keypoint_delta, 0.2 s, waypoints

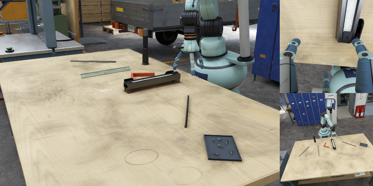R 250 411 1482, 3 100 -3, -2 3 100, 142, tips 0 -83 146, 71 41 147, -71 41 147. Base. Camera 489, 0 34 94, 100 1 0

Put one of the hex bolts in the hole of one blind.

R499505500500500505501500496t500501501i500500500m500500500 B500500500
